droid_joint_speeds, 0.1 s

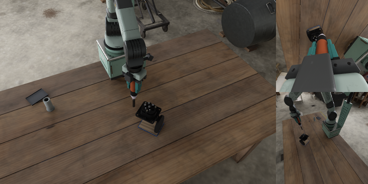R joints 21 19 11 105 -4 57 55, 433 -123 345, -1 0 -100, -89 -45 1, 34. Camera 1028 -410 1113, -57 29 -77, 44 90 2

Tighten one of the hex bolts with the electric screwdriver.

[-0.03, 0.16, 0.41, -0.28, -0.23, 0.18, -0.17, 1.00]
